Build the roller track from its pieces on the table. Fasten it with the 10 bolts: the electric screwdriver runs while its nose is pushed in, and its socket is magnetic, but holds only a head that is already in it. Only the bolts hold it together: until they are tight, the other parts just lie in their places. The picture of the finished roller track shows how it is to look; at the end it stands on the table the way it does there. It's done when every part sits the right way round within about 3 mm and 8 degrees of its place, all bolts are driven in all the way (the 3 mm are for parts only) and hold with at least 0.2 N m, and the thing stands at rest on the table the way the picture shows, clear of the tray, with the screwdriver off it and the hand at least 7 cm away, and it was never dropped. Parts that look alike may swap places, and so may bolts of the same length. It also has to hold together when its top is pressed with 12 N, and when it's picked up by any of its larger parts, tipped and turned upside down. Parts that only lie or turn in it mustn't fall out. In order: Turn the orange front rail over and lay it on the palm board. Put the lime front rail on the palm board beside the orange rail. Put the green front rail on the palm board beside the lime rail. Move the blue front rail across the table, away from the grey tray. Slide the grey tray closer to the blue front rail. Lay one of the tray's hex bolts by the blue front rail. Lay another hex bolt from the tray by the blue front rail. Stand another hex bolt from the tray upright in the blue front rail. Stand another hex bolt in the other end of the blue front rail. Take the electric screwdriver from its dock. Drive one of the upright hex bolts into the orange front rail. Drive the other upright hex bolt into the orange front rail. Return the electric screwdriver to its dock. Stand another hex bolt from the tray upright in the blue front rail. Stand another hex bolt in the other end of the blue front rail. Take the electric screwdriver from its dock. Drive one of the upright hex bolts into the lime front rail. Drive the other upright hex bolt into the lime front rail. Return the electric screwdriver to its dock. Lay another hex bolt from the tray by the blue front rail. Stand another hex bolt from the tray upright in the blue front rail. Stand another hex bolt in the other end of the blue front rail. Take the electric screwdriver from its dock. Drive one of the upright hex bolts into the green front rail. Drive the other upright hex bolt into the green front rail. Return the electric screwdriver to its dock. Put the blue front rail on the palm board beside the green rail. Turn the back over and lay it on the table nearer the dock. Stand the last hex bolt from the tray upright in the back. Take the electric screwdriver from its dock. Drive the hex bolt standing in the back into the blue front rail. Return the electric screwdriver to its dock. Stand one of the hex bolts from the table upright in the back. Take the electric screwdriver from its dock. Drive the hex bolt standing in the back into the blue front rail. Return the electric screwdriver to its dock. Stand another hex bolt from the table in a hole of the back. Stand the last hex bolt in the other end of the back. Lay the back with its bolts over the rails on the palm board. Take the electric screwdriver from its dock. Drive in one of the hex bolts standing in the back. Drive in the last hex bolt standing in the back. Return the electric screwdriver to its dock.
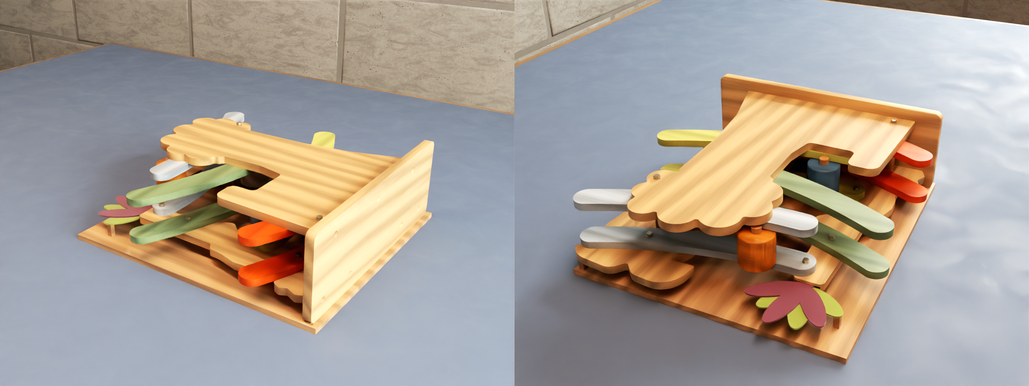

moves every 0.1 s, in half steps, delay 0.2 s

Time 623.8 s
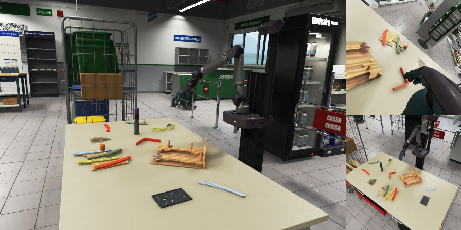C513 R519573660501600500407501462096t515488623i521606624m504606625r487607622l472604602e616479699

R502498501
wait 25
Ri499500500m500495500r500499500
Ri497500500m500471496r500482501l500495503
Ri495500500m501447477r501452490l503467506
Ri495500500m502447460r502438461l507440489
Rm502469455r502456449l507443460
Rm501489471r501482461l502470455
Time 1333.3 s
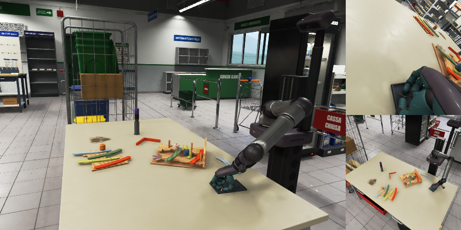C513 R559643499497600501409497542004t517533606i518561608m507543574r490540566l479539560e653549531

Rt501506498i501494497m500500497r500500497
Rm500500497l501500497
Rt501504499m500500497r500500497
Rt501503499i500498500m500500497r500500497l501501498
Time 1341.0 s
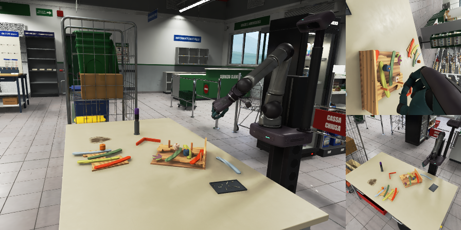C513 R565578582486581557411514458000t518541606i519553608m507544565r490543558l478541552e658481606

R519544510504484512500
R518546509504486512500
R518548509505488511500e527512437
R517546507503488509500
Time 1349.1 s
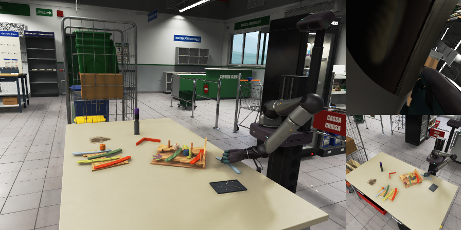C513 R578639583444534575420502439000t518541606i519553607m507544565r490543558l478541552e667545533

Rt500503499i500498499
Rl500500501
R501498503
hold
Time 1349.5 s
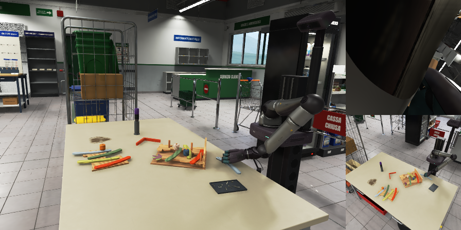C513 R578639583443534575420502439000t518541606i519552607m507544565r490543558l478541552e667544533

hold
hold
hold
hold
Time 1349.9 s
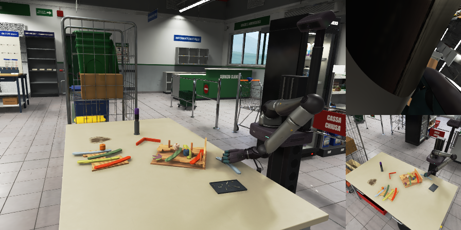C513 R578639583443534575420502439000t518541606i519552607m507544565r490543558l478541553e667544533

hold
Ri500499500
Rt500502499
Rt500499500i500501500m500500502r500499502l500499501
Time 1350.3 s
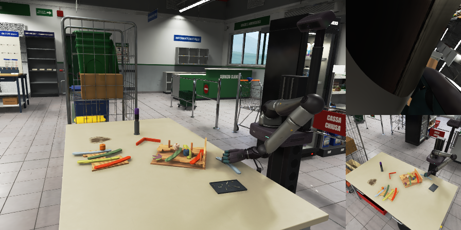C513 R578639583443534575420502439000t518541606i519552606m507544565r490543558l478541553e667544533

Rt500497501i500504501m500499505r500498504l500499504
Rt500496501m499500504r500499505l500499504
Rm499500506r500499504l501499504
Ri499501501
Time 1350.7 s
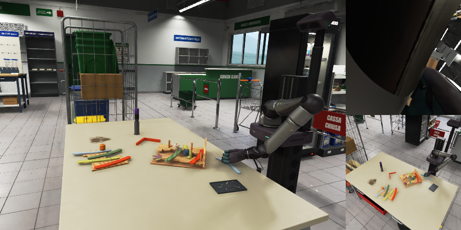C513 R578639583443534575420502439000t518540606i519554607m507543568r490541561l478540555e667544533

Rm500500504r500499502
Rl500500501
Rt500498500i500502500r500500502
Rm500500501l500500501
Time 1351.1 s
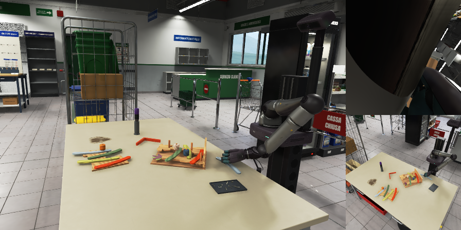C513 R578639583443534575420502439000t518537607i519557608m506544573r490540566l479539559e667544533

hold
hold
Rt500497500i500503500
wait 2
Ri499501500
hold
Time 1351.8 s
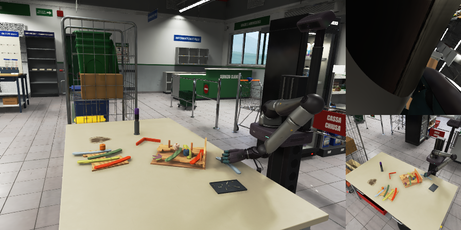C513 R578639583443534575420502439004t518533607i518561608m506543574r490540566l479539559e667544533

R501494503
R502486501497500498500
R503476499492500495500
R505468496484500487500
R506462494476500482500
R506464494473500480500
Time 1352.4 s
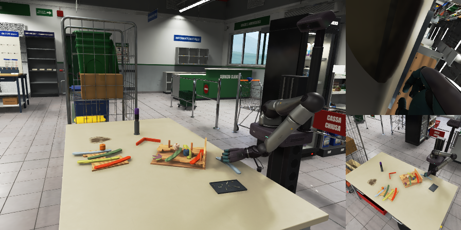C513 R578637583444537574421502439004t518533607i518561608m506543574r490540566l479539559e667539535

R505470496476500482500
R504480501484500487500
hold
R502496501497500498500
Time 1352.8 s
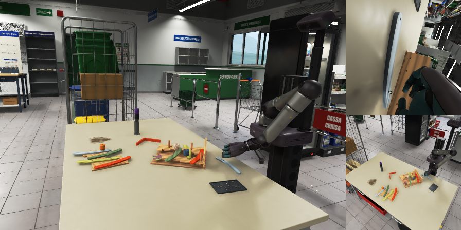C513 R580632581449553567421502439004t518533607i518561608m506543574r490540566l479539559e663524541

hold
hold
R501500503
hold
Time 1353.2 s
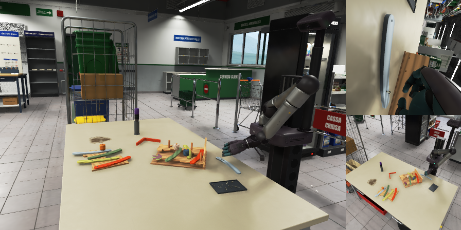C513 R580631581450556566421502439004t518533607i518561608m506543574r490540566l479539559e663523542

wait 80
R501498503497502501500
R502498501496506502500
R500498500492512502500
R498500499488518504500
R497498501481526507500
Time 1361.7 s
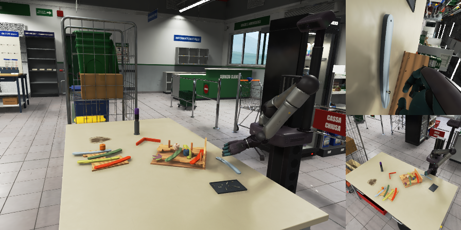C513 R580631581451556566420500440004t518533607i518561608m506543574r490540566l479539559e663522542

R497498501479534510500
R498498499476538511500
R497500501475538512500
R497500501475538512500
